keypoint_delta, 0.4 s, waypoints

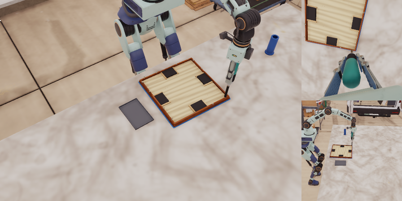R 328 935 887, -1 100 0, 54 0 84, 35. Base. Camera 1099, -1 78 63, 100 1 0

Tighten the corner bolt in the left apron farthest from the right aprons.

R500506501519501529482500470 B500500500
